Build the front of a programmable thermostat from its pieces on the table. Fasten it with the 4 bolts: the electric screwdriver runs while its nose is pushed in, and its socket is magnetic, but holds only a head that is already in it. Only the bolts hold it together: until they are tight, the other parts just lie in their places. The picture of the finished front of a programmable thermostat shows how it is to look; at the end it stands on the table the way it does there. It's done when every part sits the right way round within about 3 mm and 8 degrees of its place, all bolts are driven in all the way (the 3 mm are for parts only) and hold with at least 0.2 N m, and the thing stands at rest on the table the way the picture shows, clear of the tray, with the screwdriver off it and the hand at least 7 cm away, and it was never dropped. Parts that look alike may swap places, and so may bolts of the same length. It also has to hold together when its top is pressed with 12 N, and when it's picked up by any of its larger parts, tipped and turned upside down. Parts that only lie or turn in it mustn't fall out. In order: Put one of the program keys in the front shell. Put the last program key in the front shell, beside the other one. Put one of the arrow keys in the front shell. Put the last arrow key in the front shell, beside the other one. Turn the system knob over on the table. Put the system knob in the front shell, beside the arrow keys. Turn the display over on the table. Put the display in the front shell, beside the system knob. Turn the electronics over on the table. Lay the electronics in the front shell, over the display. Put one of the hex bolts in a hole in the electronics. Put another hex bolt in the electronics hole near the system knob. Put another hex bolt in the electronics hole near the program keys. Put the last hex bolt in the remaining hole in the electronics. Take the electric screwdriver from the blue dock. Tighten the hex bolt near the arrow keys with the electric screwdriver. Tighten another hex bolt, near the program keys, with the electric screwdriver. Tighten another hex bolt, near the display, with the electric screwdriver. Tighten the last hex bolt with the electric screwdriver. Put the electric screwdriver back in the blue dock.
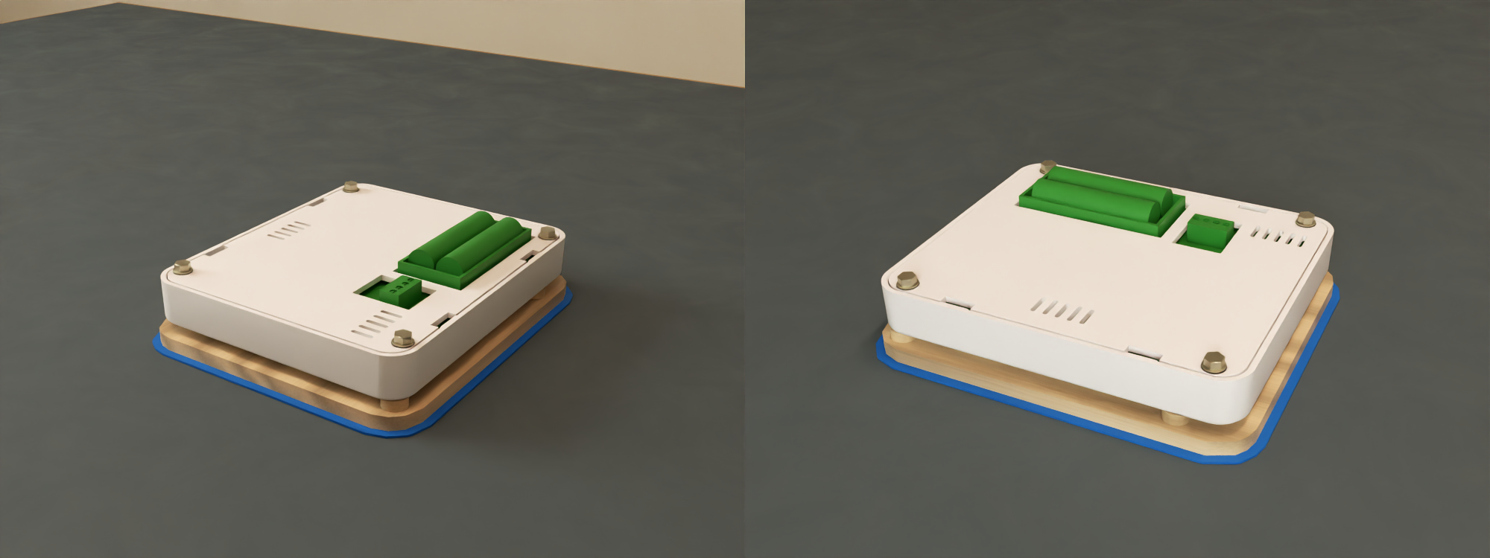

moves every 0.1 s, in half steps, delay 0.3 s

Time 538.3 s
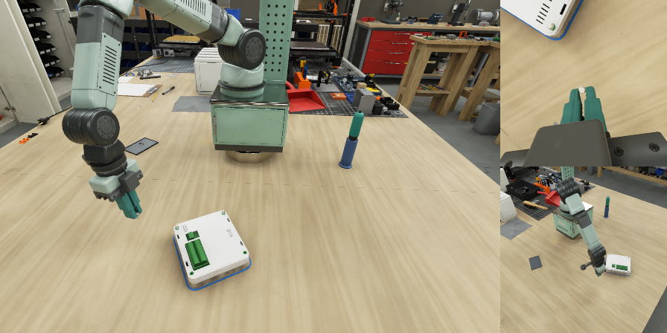C534 R434614362515599498469503405008e436495416

R583500428502450478500
R580502428502450478500
R577508436502454481500
R567514448504462485500
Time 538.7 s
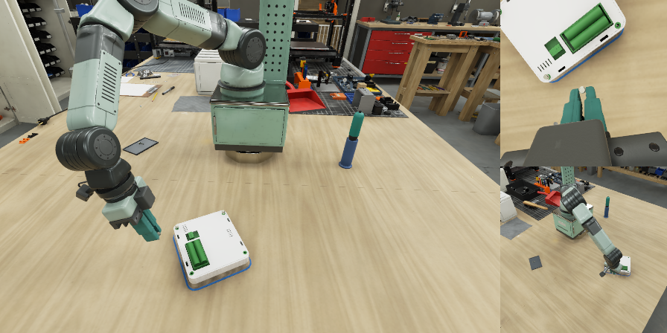C534 R449614347529596502503501400008e436508408

R542524470503476490500
R518532487501488496500
R502524497
hold
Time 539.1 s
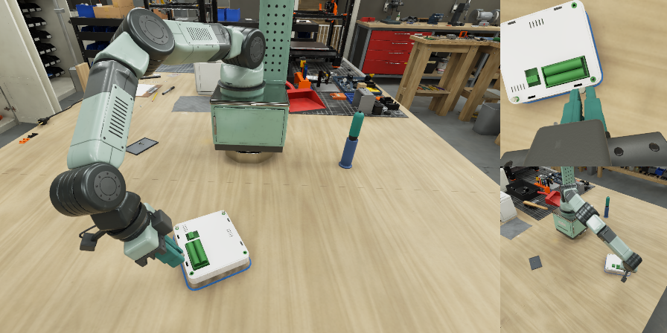C534 R467615332540590518540500408008e447526395

hold
hold
hold
R500500500
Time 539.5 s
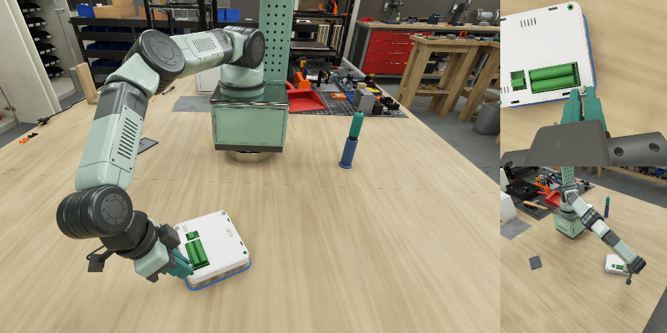C534 R470620331541589521545500411008e450533393

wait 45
R500502500
R498506499
R498508499
R500506500
R500504500
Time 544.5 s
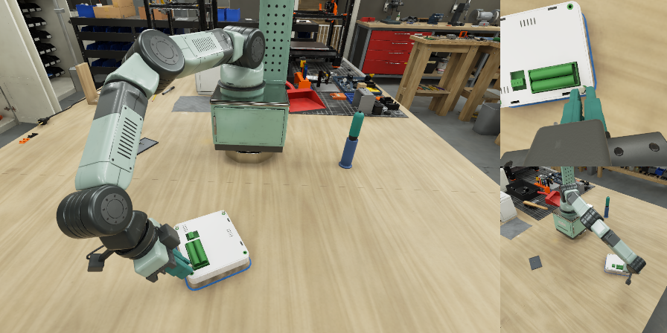C534 R470620331541589520545500411008e450533393

R500504500
R500506500
hold
R500500500
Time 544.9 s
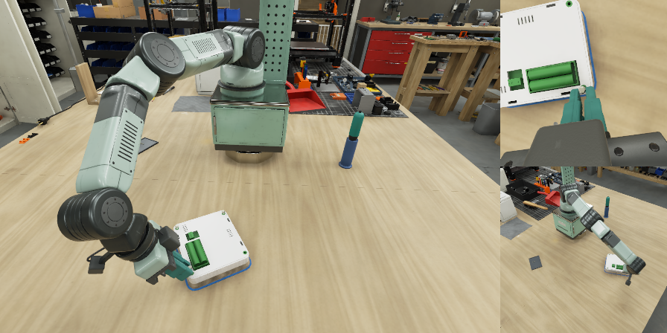C534 R470621330540589520545500411008e450534392

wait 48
R500502500
hold
R500504500
hold
hold
R502502501
hold
hold
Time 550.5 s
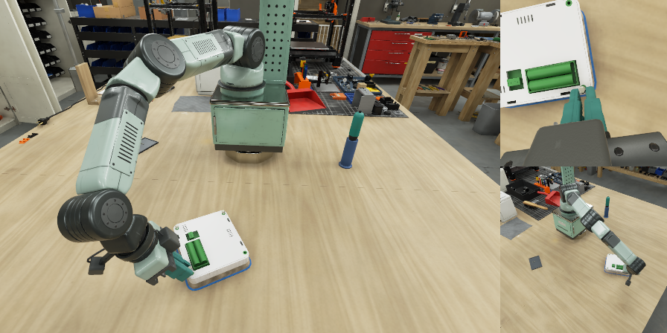C534 R470622330541589520545500411008e451535392

R499502502
R497502500
hold
R498504499
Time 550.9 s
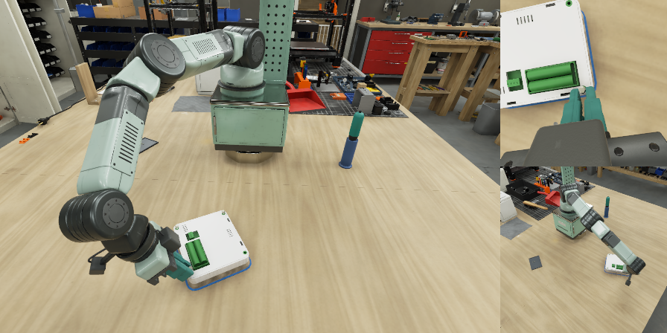C534 R470622331541589520545500411008e451534392

hold
hold
hold
hold
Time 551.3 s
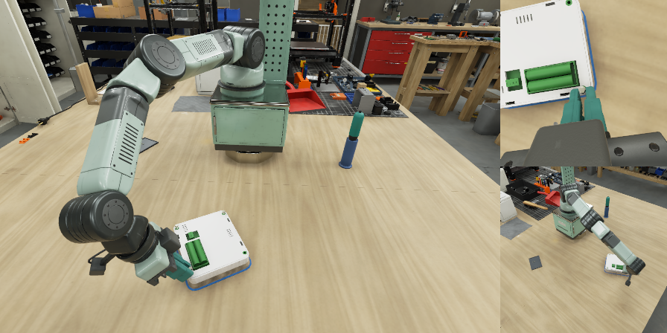C534 R470622331541589520545500411008e451535392

hold
hold
Re509492495
hold
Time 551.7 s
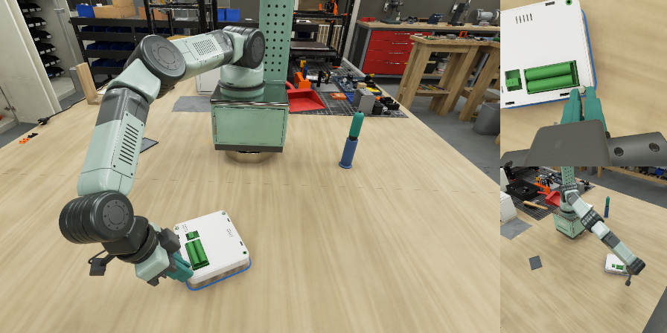C534 R470623331541589520545500411008e451535392

R500500500
hold
hold
R498502499
hold
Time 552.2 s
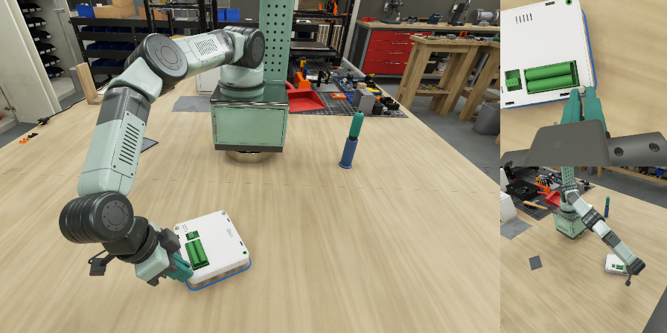C534 R470623331541589520545500411008e452534392

hold
hold
hold
hold
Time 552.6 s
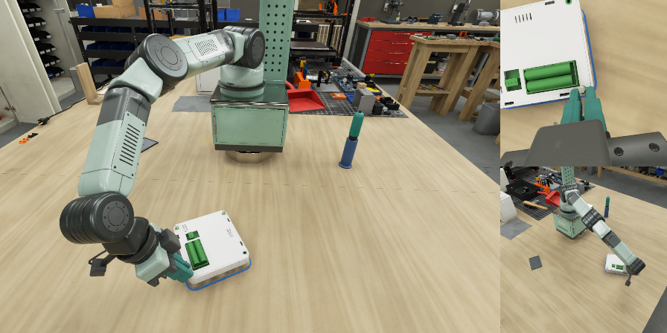C534 R470623331541589520545500411008e452534392

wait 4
R499500502500500500507
hold
hold
R501500498
hold
hold
hold
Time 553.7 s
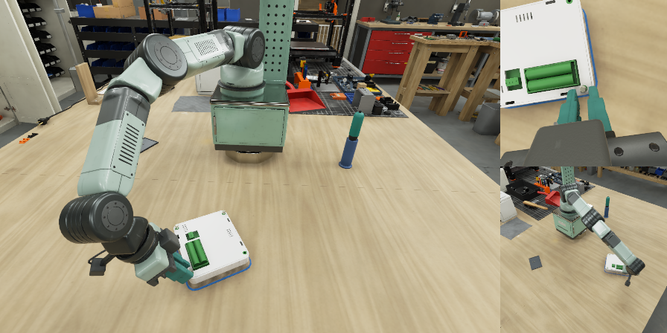C534 R470623331541589520545500411015e452534392

hold
hold
hold
hold
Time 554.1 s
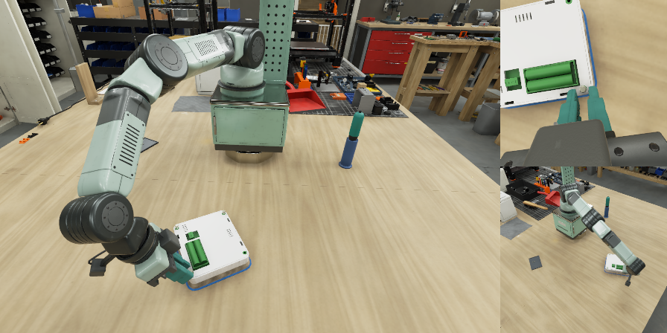C534 R470623331541589520545500411015e452534392

hold
hold
hold
hold
